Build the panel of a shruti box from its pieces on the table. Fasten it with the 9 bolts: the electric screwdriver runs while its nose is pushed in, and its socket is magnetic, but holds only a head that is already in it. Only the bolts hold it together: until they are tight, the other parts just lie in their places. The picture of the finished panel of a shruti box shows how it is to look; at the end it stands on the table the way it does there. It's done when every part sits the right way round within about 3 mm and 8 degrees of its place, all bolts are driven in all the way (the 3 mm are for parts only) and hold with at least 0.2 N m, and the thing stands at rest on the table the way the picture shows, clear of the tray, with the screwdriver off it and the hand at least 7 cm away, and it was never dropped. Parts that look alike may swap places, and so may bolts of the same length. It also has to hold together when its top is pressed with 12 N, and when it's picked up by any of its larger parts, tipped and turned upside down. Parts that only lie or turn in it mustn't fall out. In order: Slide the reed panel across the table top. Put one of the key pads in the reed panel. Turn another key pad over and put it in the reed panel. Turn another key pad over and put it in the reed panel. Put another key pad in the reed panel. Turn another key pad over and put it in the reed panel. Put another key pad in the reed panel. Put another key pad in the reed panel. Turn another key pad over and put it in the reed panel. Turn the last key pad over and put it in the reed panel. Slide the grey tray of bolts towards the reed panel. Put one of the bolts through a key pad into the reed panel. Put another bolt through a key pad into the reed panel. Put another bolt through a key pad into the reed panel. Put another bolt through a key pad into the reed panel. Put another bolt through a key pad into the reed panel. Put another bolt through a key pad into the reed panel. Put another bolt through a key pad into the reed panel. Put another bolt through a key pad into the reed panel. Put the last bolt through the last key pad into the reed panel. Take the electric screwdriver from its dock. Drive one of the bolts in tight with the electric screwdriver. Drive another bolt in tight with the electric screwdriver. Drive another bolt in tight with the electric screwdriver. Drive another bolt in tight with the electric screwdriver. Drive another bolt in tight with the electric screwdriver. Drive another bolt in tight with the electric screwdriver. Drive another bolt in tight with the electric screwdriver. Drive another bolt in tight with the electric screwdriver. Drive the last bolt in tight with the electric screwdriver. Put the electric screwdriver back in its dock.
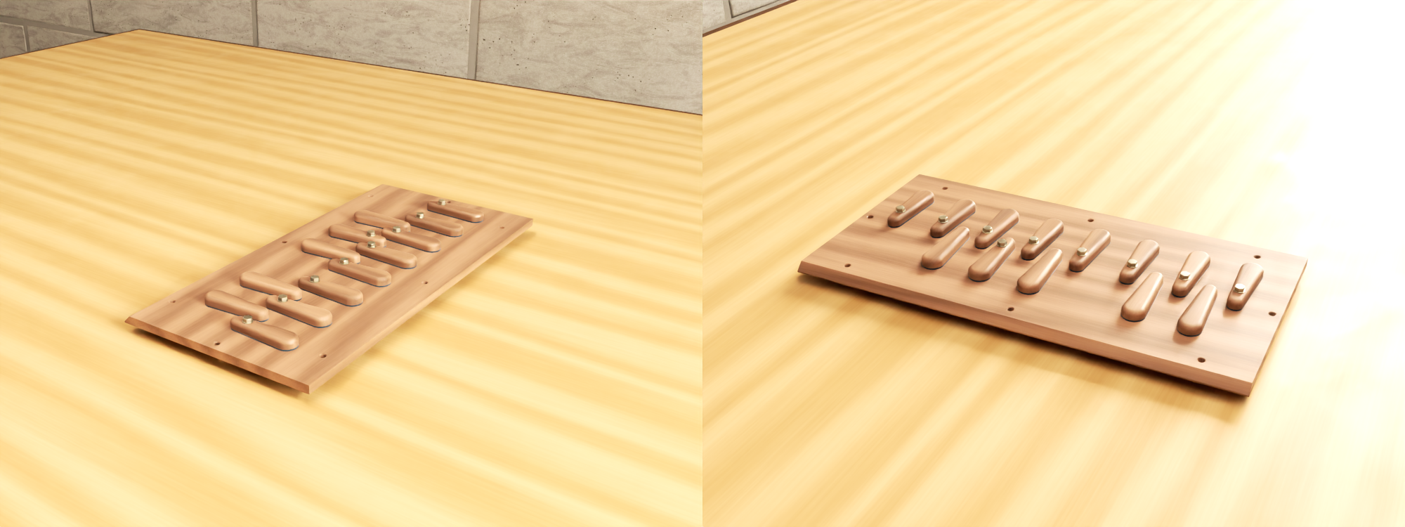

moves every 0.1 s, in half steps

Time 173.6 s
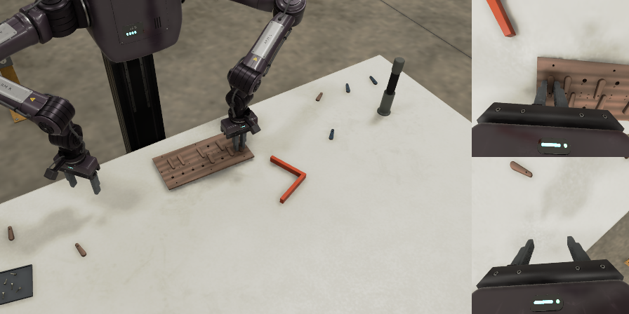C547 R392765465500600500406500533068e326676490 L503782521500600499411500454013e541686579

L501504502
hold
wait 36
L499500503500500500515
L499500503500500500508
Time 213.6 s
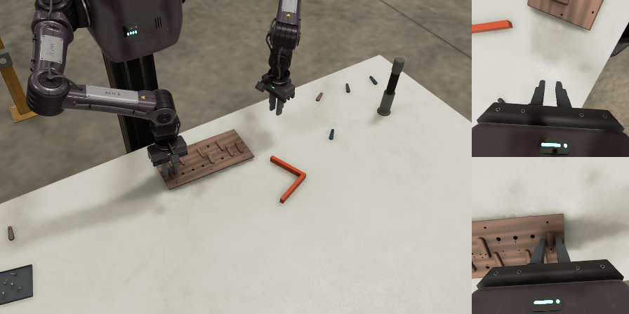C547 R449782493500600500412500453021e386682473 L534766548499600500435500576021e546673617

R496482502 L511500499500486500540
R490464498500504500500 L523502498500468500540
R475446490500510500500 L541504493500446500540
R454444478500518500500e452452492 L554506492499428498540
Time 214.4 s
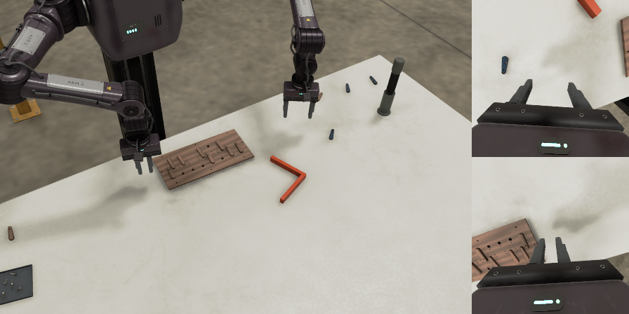C547 R429769483500600500402500480021e362672473 L555769545499600499400499497072e546674614

R408488458500536500500 L566508490499416498500
R408490458500536500500 L565508491501416497500
R408490458500538500500 L566508490502416499500e503504461
R410490457501538502500e427496537 L565508488500416500500
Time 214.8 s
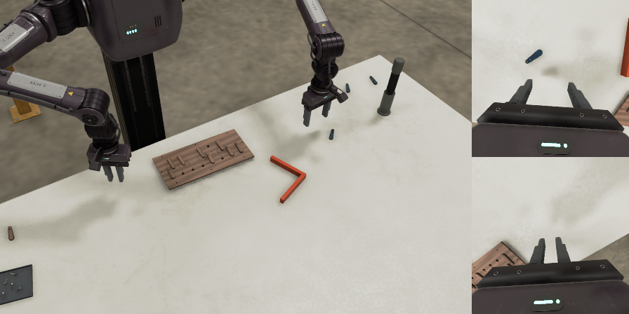C547 R409767474500600500400500509021e341673480 L570771543499600500423500437072e547675607

R414490459501534502500 L564504489499416498500
R428490466500530500500 L556512491499424498500
R448494479500522500500 L540524496499446498500
R471496485498512501500 L523532498499470498500
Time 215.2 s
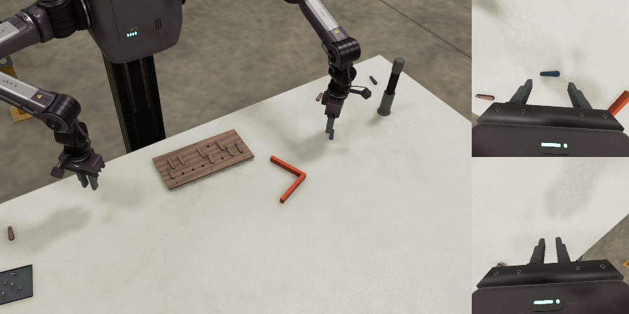C547 R394765466500600500405500531021e328672488 L583775541500600500467500405072e547678600

R488498493 L511534499499488498500
L503526501
R499498503500500500500 L500512500500500500500
hold
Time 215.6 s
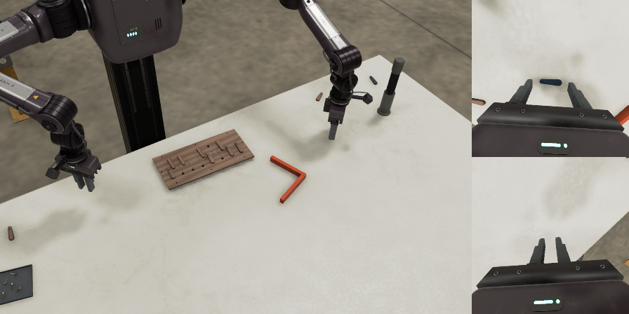C547 R393765465500600500406500533021e327672489 L584781540500600500473500404072e546681597

hold
R498500501
hold
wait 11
L496502502
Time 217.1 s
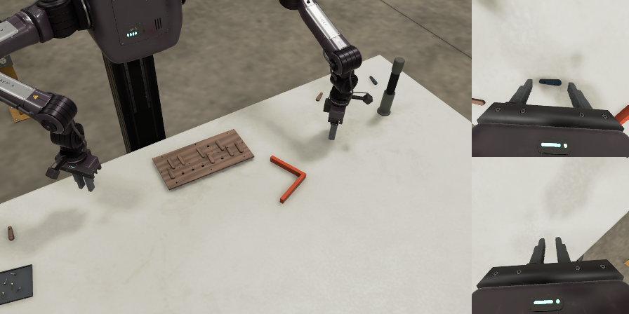C547 R392765465500600500406500533021e327672489 L584780540500600500473500404072e546681597

L496510502
L496514502500502500500
L497516504
L497516504
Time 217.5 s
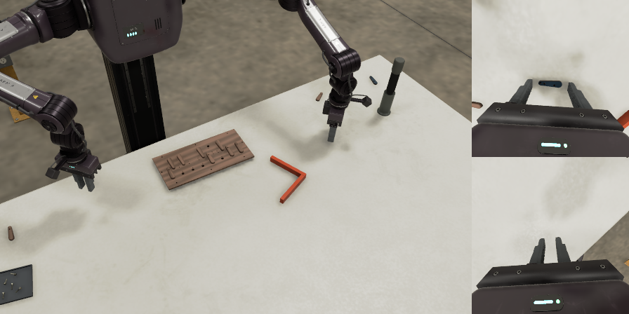C547 R392765465500600500406500533021e327672489 L584784540500600500472500404072e546683596

L498512501
L498506501
L498502501
hold
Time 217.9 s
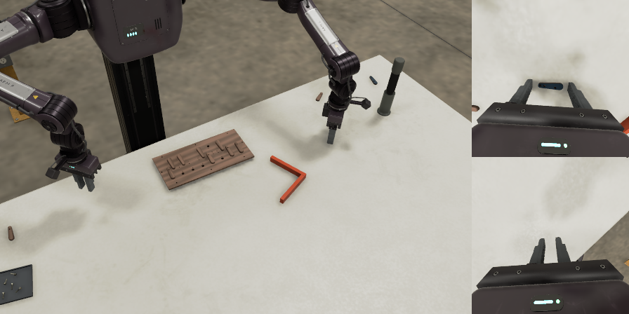C547 R393765465500600500406500533021e327672489 L584786540500600500472500404072e546684595

L498498501500500500460
L498498501500500500460
L498498501500500500460
L498498501500500500460
